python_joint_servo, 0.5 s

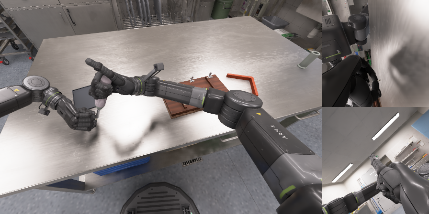R joints 78 9 -85 73 14 66 140, 373 149 244, -92 34 21, 40 75 53, 0, tips 65 95 80, 22 34 65, 5 31 59, -11 28 54, -27 36 70. L joints 89 62 -99 86 -31 83 5, 433 225 28, 21 -79 -57, 97 26 0, 0, tips 17 -38 106, 19 -51 108, 7 -44 68, -10 -42 60, -21 -40 55. Torso joints 179. Base. Camera 158 -3 490, 58 -5 -81, -6 -100 1
right.servo_j([1.358, 0.150, -1.487, 1.277, 0.242, 1.159, 2.440])
right.gripper.move(0.000)
right.move_thumb(0.065, 0.095, 0.080)
right.move_index(0.022, 0.034, 0.065)
right.move_middle(0.005, 0.031, 0.059)
right.move_ring(-0.011, 0.028, 0.054)
right.move_little(-0.027, 0.036, 0.070)
left.servo_j([1.554, 1.073, -1.735, 1.502, -0.535, 1.450, 0.083])
left.gripper.move(0.000)
left.move_thumb(0.017, -0.038, 0.106)
left.move_index(0.019, -0.051, 0.108)
left.move_middle(0.007, -0.044, 0.068)
left.move_ring(-0.010, -0.042, 0.060)
left.move_little(-0.021, -0.040, 0.055)
torso.move(0.179)
base.move(0.000, 0.000, 0.000)

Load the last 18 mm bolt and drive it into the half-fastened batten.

right.servo_j([1.350, 0.139, -1.492, 1.265, 0.235, 1.163, 2.429])
right.move_thumb(0.064, 0.096, 0.080)
right.move_index(0.022, 0.035, 0.061)
right.move_middle(0.005, 0.035, 0.056)
right.move_ring(-0.011, 0.031, 0.051)
right.move_little(-0.027, 0.037, 0.066)
left.gripper.move(0.001)
left.move_thumb(0.018, -0.041, 0.105)
left.move_index(0.019, -0.048, 0.107)
